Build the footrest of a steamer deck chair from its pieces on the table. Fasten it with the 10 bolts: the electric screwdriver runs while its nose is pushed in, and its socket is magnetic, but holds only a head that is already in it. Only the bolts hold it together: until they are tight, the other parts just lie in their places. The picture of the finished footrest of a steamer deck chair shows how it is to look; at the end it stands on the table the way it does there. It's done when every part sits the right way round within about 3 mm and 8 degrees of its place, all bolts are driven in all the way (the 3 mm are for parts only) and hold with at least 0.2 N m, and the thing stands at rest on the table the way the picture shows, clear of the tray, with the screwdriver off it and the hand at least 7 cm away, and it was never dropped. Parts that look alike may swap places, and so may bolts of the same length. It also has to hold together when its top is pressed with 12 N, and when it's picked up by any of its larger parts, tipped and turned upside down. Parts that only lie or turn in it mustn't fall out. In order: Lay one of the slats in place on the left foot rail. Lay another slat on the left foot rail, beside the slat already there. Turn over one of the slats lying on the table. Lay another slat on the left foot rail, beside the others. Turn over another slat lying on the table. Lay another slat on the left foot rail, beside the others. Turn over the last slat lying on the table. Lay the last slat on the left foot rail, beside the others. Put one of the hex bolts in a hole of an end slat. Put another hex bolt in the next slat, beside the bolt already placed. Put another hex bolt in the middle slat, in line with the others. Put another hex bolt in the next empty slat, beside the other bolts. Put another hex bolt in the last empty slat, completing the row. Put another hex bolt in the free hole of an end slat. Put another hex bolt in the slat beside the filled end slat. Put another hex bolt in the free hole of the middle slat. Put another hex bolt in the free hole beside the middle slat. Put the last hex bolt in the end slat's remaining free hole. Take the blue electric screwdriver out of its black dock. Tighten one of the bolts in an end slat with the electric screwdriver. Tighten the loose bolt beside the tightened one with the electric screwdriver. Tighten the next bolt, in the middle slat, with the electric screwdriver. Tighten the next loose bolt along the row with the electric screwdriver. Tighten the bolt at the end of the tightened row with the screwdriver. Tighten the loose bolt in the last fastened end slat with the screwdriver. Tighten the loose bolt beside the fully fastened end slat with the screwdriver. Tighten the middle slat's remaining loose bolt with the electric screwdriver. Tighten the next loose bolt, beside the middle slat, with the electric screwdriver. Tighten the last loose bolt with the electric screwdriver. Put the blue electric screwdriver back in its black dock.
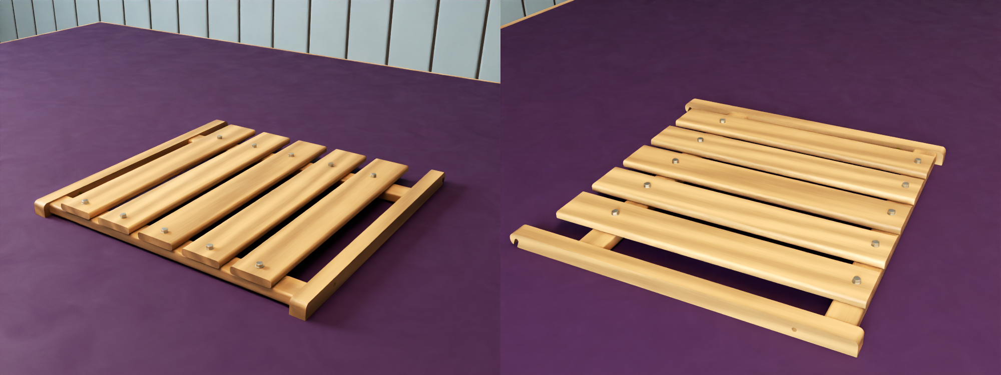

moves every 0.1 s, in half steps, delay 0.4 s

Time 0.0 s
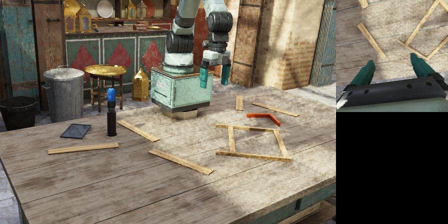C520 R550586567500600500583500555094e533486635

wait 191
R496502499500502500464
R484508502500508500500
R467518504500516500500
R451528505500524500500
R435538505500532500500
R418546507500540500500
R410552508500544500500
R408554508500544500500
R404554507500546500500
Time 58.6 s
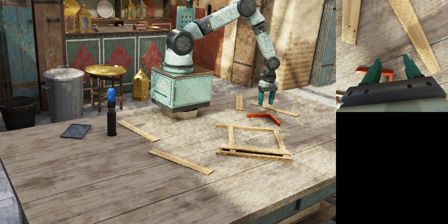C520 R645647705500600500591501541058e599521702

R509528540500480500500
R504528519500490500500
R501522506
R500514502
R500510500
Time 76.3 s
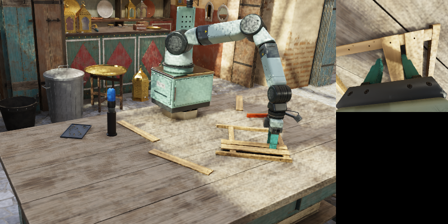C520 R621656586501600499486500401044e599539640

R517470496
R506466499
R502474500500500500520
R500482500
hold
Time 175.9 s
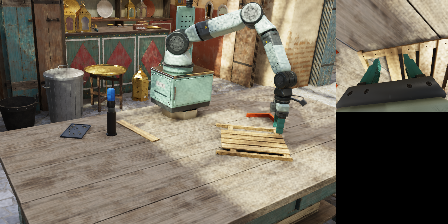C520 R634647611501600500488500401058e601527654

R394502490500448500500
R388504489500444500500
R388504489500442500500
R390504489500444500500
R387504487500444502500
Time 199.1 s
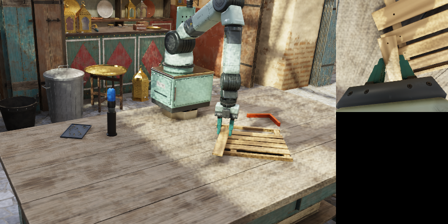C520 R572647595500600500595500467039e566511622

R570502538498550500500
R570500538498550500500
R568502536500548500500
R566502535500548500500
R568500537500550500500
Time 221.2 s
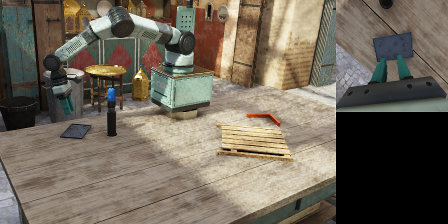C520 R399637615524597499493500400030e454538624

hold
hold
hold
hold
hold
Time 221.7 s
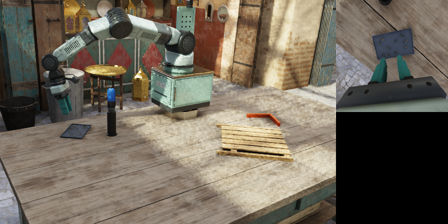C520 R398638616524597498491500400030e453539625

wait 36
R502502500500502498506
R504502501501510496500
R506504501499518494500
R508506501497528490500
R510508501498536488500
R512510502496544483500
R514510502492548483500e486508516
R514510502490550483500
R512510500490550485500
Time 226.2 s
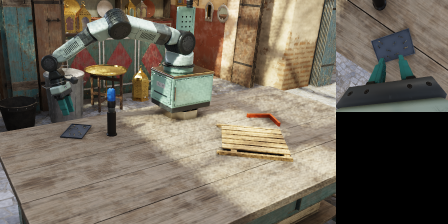C520 R399639616529595493475500403036e452540627

R512510500488550484500
R512510500486552486500
R510510501486552488500
R508510499483550490500
R508510499483550490500
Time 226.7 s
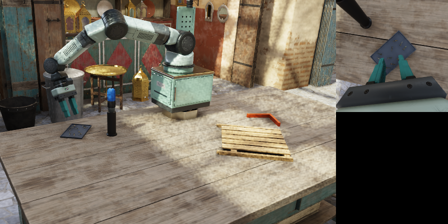C520 R403642616535589471436500423036e448541631

R506508501483550492500
R506508501481550493500
R504508501480550495500
R504508503480552497500e493488523
R504508503480550499500
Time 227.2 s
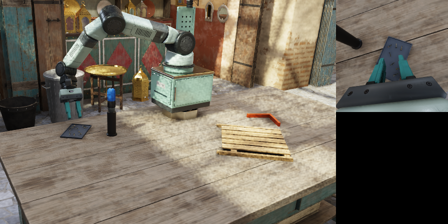C520 R405644616524580445408500460036e445537638

R503510505480552501500
R501510504482552502500
R501508504481550504500
R501508506483548506500
R499508508485544506500
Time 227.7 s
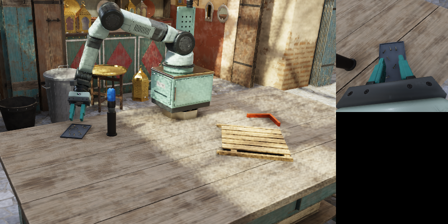C520 R406646616496567426400500506036e442534645

R499508508487538506500
R499506508491528507500
R499506504493520505500
R500506502495514503500
R500504500498508502500
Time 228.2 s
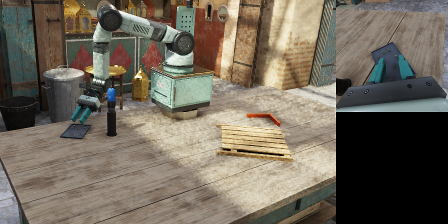C520 R406649618461555426412500547036e440536649

R500504500
R500506500
hold
hold
hold
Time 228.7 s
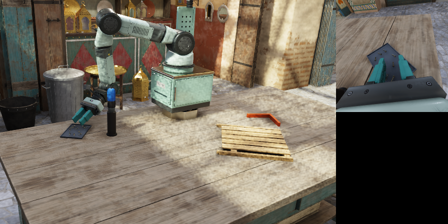C520 R406650619449550430419500559036e439540648

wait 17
R500500500498502500475
R500502500
R498506500500504500500
R496508497500504500500
R497510495500504500500
R497508495
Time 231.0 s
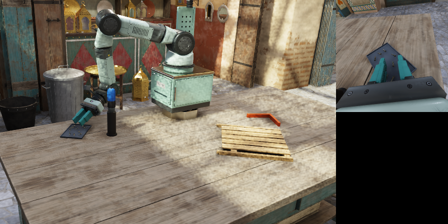C520 R406651619448550430420500560025e439541648

R499508494
R499510496
R498510498
R498508498
R498506498
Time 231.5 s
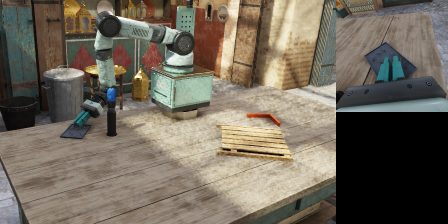C520 R405653618447550432421500562011e439543647

R498506498
R498506498
hold
R500500500
hold
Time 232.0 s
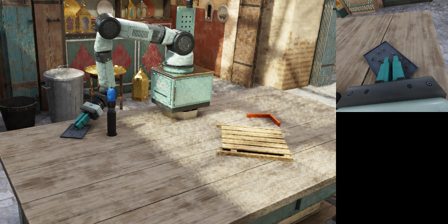C520 R405655617447550432421500562011e438545646

hold
hold
hold
hold
hold
R500500500500500500489
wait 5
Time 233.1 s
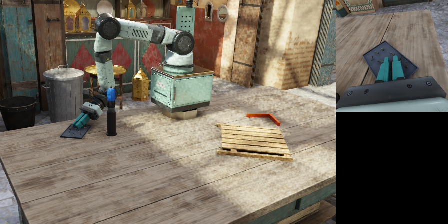C520 R405655617447550432421500562008e438545646

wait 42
R500496500
R500482500
R500464498
R500442498
R502426498
R500408498
R500396498
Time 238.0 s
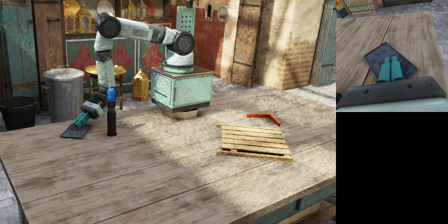C520 R405653617447550432421500562006e439544646

R500390500
R500388502
R498388502
R502388498500498500500e572402538
R519394491502492498500
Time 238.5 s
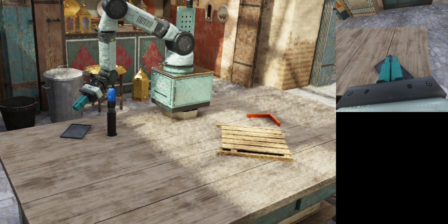C520 R405630617447550432421500562006e446523648

R541408481507482495500
R571442465511468491500
R597474453515458490500
R612494447519452491500
R612502449521452493500
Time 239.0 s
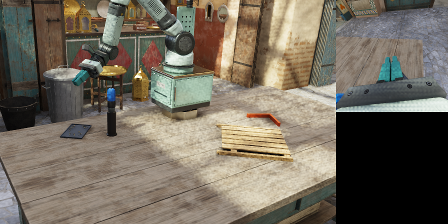C520 R408601616449551430419500559006e464497656

R614504449521450495500
R611506453521450497500e531486496
R611506453521450497500
R609506454520452499500
R609504454522452501500
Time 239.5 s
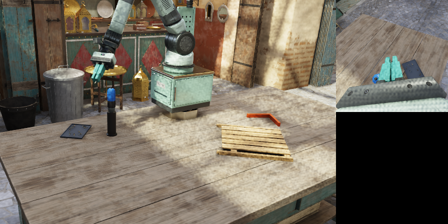C520 R434596603482565427403499524006e479486659

R609504456522450503500
R607502458520450505500
R606502462519452507500
R610504467519452509500
R609504472519450511500
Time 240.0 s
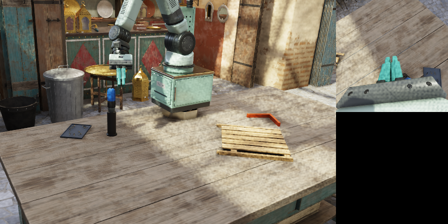C520 R463597591512579440402500480006e488482655

R610504477518448513500
R607502482516450514500
R611502489516448516500
R608502495514448518500
R609502499512448518500
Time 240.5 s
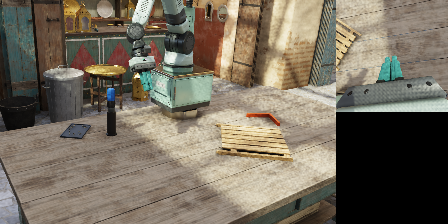C520 R491598582527589464421500439006e499482647

R609502501509450519500
R611500503509448521500
R609500503507448521500
R607500502503450521500
R611500501501448522500
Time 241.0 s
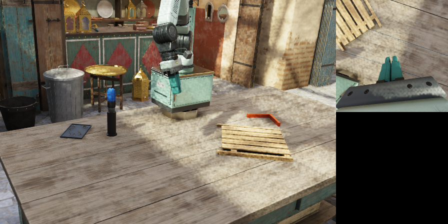C520 R520599580524596488457500410006e513482641

R607500500499450522500
R607502499499450522500e562516488
R609502497497448522500
R605508496493450519500
R593532497492456517500
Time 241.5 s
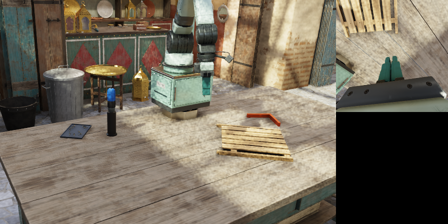C520 R548599580506600500503499400006e531483638

R575562496494466513500
R541588497497482508500
R514604498498492502500
R502614500
R500610502
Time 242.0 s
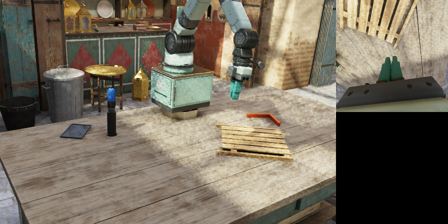C520 R575604579488599494545500411006e548489636

R498598502e532560460
R498588500
R500568500
R500554502
R498534500
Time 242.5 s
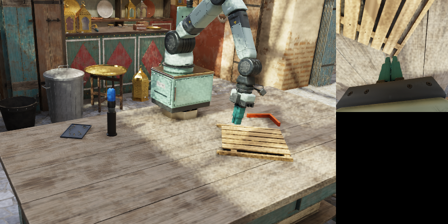C520 R578631579486599492550500413006e562504625

R498522500
R500512498
R500508500
hold
hold
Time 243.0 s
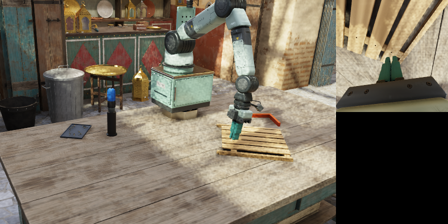C520 R578646579487599492550500413006e567516618

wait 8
R502502500
R504504501
R506506503
R507506505
R507506505
R508506503
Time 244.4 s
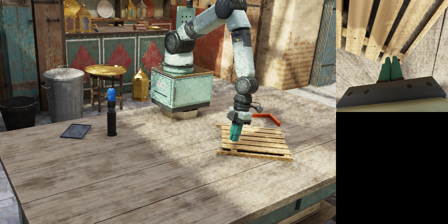C520 R578647579487599492550500413006e568517618

R506506503
R506506503
R506506503
R506508503
R502510502
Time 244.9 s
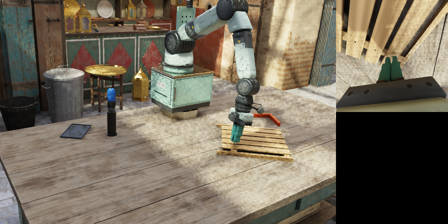C520 R580649580487599492550500413006e569518618

R500508502
R500506500
R502504500
R500504500
hold
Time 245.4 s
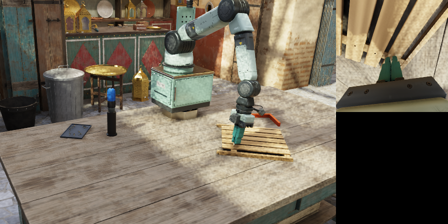C520 R581651581487599492550500413006e571520618

R500502500500500502500
R502502500497500504500
R502504500497500506500
R500504500497500508500
R500504500495500507500
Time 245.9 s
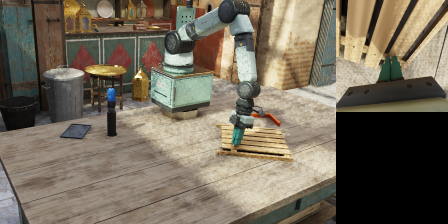C520 R581652581487599492550500413006e571521618

R500502500495500507500
R500502500495500505500
R500502500497500504500
hold
hold
